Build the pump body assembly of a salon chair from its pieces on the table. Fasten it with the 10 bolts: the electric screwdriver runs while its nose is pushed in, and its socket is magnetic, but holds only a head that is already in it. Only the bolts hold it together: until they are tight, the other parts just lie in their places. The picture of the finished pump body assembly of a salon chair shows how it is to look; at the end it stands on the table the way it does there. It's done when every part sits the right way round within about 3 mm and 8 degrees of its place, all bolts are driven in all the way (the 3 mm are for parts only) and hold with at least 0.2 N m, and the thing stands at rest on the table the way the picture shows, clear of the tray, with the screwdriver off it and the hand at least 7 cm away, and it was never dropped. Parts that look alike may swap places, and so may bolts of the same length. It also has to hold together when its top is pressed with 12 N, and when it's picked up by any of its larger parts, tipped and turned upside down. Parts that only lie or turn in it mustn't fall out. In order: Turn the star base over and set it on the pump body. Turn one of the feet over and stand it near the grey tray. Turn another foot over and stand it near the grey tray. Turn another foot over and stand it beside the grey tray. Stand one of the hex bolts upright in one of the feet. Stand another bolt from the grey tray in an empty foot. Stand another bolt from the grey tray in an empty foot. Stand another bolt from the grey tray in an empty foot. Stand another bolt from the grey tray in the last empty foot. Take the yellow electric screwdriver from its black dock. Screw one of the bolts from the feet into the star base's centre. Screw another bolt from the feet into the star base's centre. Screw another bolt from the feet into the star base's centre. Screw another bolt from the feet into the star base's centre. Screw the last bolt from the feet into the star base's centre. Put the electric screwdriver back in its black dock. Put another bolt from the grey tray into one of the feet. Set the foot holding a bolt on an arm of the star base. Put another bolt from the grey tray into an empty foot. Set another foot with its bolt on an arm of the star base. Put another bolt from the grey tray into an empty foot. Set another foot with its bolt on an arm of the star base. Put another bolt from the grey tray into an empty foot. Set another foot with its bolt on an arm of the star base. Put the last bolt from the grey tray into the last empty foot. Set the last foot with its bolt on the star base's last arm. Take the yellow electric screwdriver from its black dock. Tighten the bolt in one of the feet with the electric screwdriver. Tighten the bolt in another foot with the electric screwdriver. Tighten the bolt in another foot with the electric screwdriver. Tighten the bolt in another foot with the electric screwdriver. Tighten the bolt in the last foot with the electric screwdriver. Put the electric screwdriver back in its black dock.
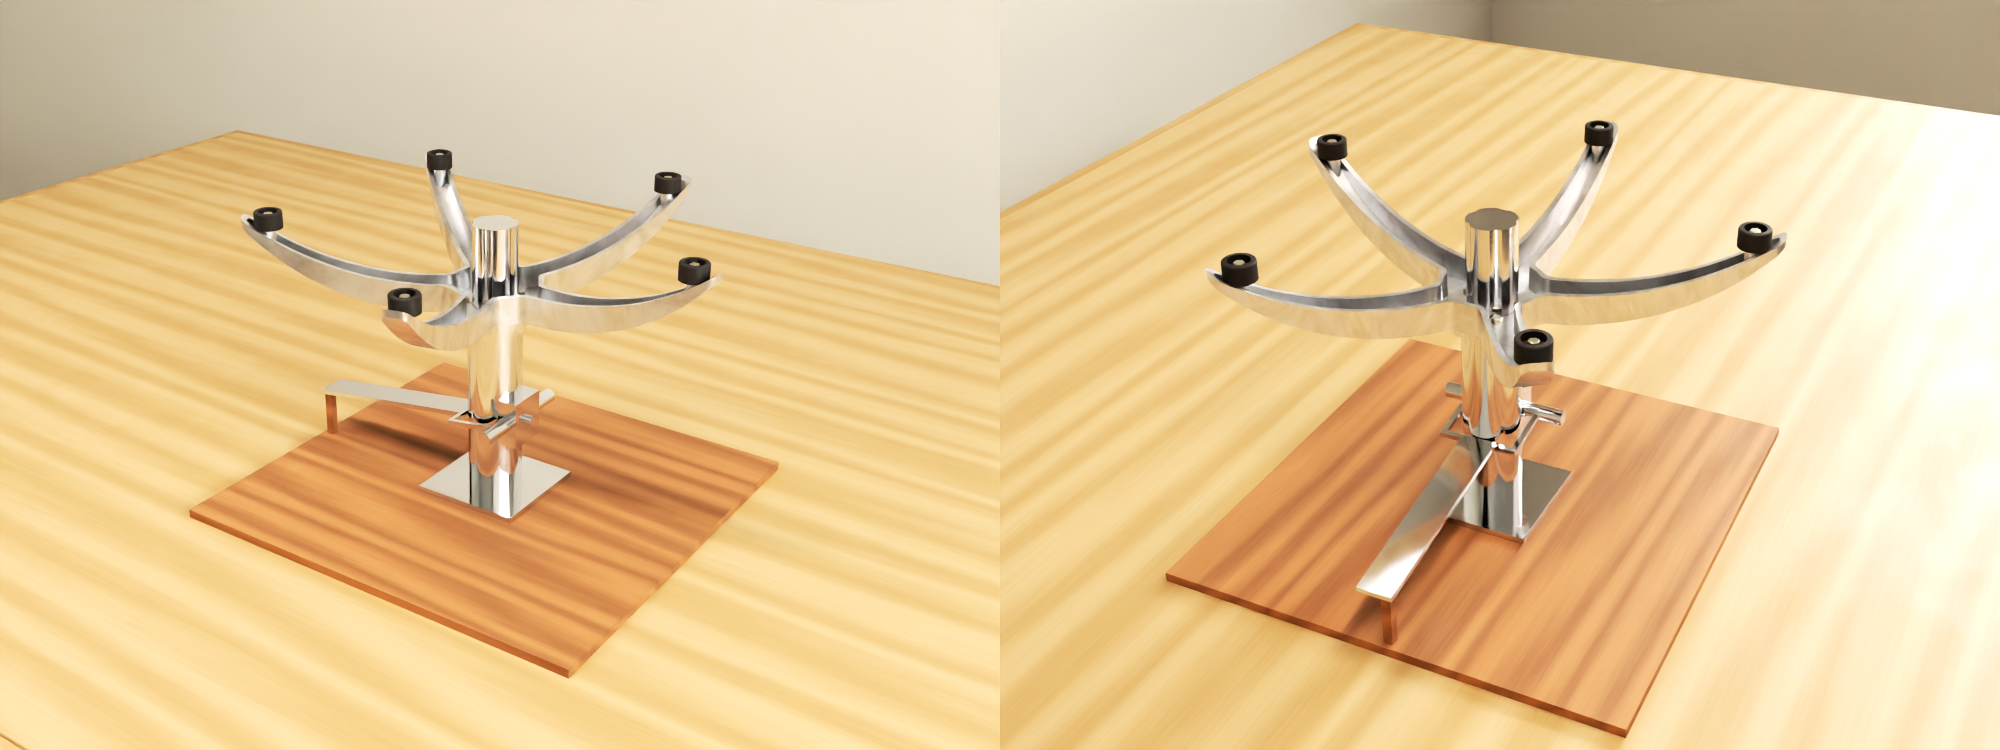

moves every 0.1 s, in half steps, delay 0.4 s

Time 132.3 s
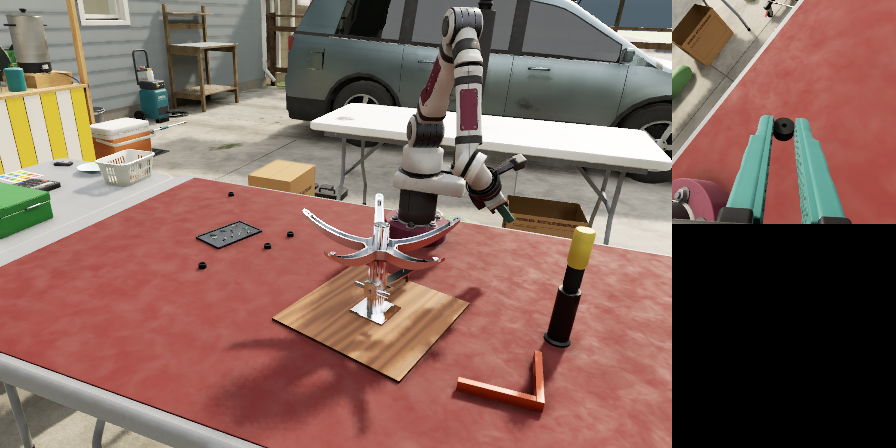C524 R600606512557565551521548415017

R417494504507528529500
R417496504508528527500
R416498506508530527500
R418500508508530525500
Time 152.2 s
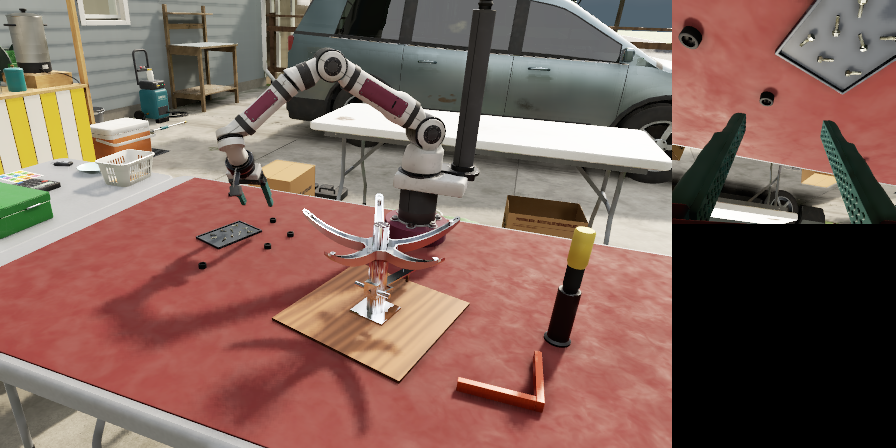C524 R450621556512584552402504517072

R471470460462484505500
R471470460464486505500
R470470457468488504500
R473476460475490502500
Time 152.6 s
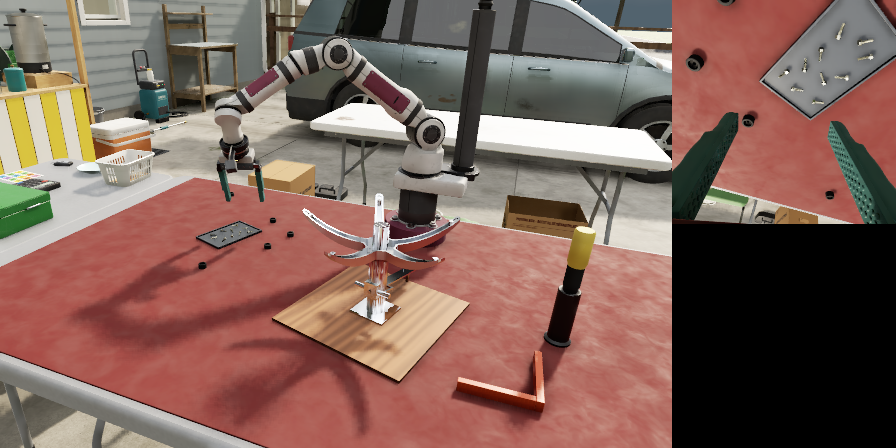C524 R443615547505595529400504505078

R479488470485494502500
R485500478
R491514487498500501500
R497518495498500500500
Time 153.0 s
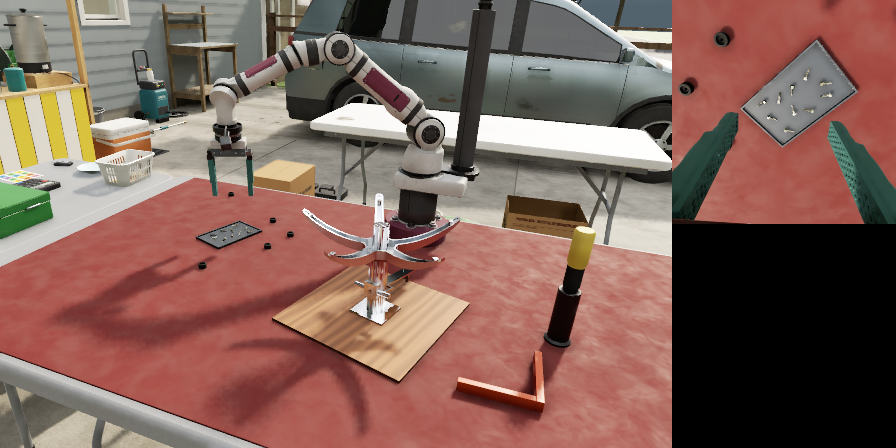C524 R438609539500600508400501496078

hold
hold
hold
hold
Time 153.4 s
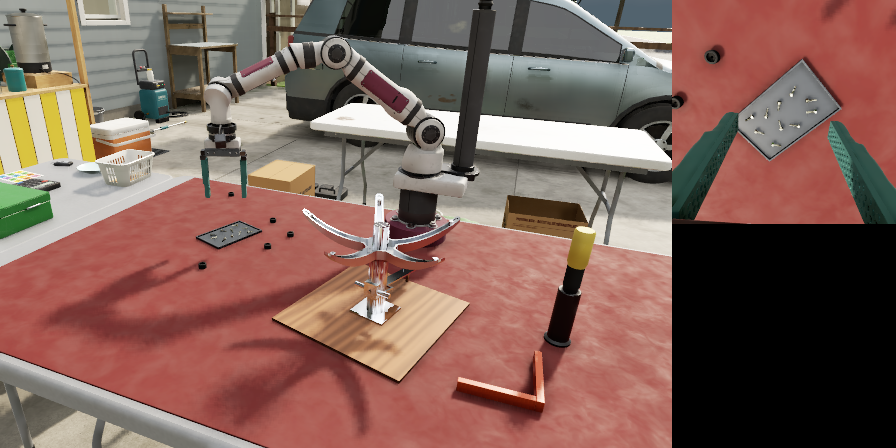C524 R435609535499600502400499493078

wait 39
R500498500
R500490500
R500482502
R499480506500498500500
R497486512500494500494
R498502518502486500500
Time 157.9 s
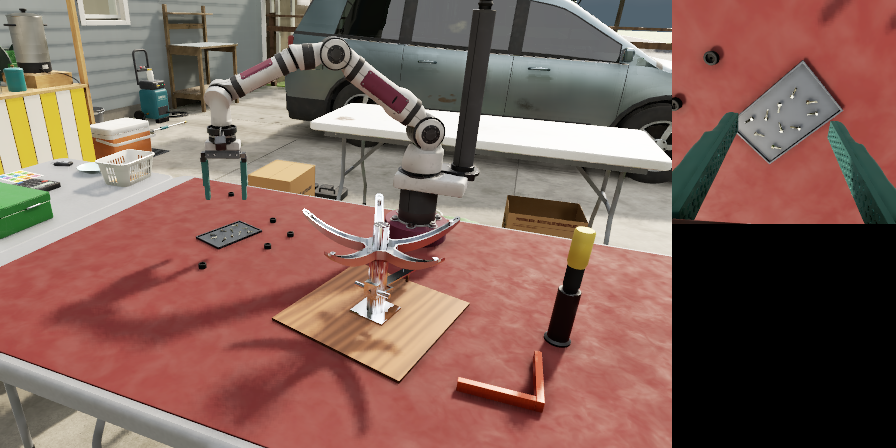C524 R435610535500600501400500493078

R496516524503478503487
R498524524503470503500
R497524522503466503487
R497522522503462503500
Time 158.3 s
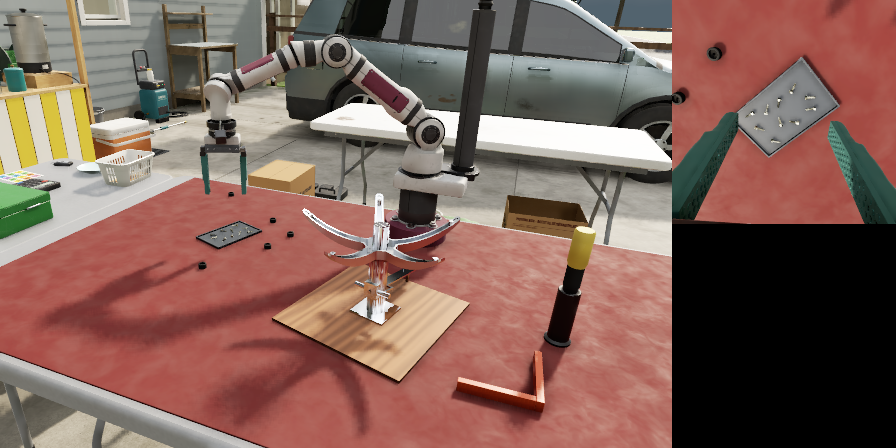C524 R434607536499600501400499491073

R497522522505462503488
R497520522505462503500
R497522522505462503488
R497520522503462503500
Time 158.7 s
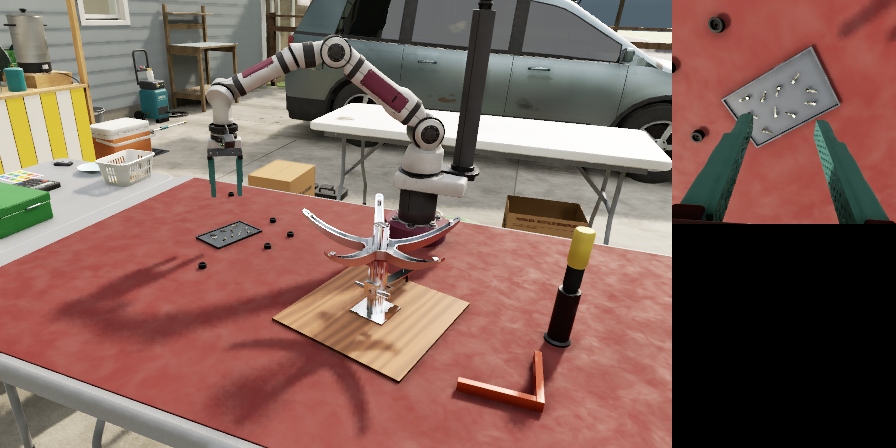C524 R434611541497600503404498472047

R498522522503462503488
R497520522503464505500
R497520522505464505500
R496520524505462503500
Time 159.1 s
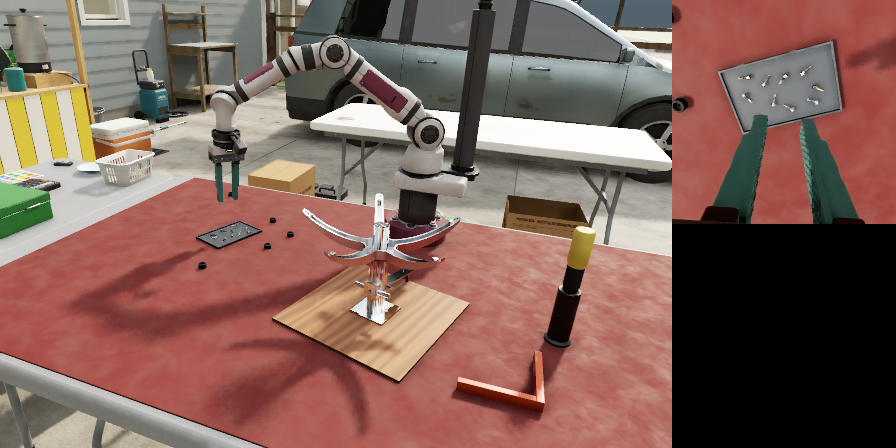C524 R432615545494600505415497447023

R498520524505462503500
R498520524503462503500
R498520522503462503500
R496522524505462503500
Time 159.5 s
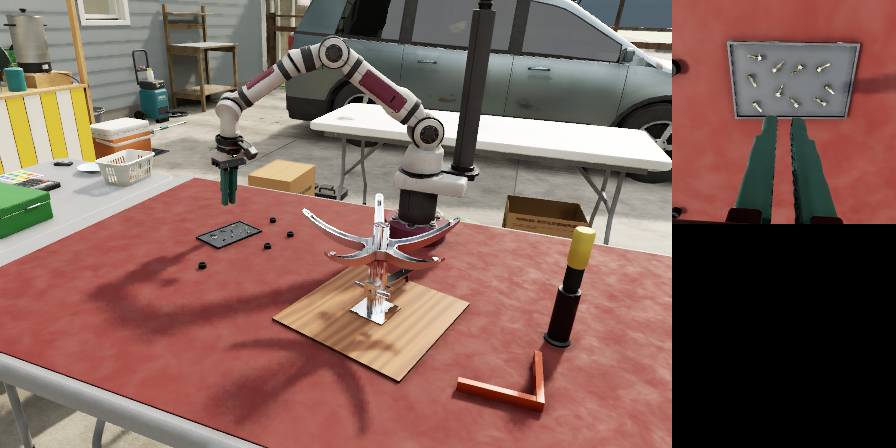C524 R432619549490599504430496428011

R496526524505464503500
R497534520503472503500
R498540516501480502500
R499536510
